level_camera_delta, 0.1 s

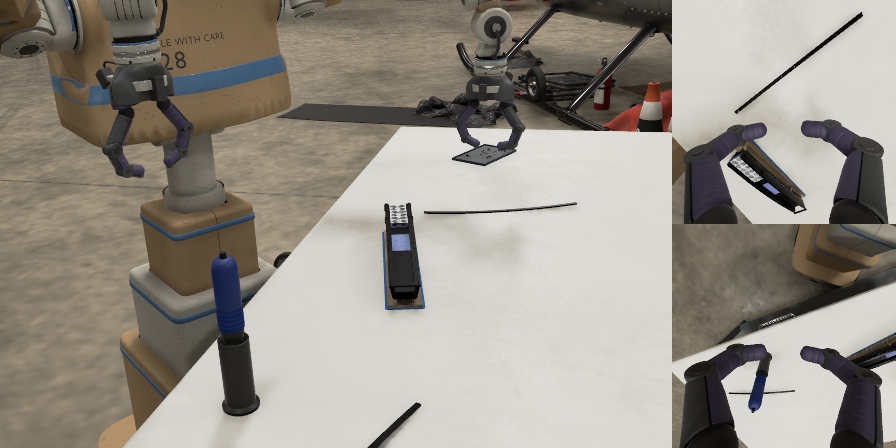R -263 296 974, 0 100 1, 64 -1 77, 35, tips 0 -27 131, 0 25 131. L 271 417 1395, 0 100 0, 83 0 -55, 36, tips 0 26 129, 0 -26 130. Base. Camera 558, -2 37 93, 100 6 0

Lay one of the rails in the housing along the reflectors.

R500500500i500500500 L511518512499539500470t500487495i500519491 B500500500
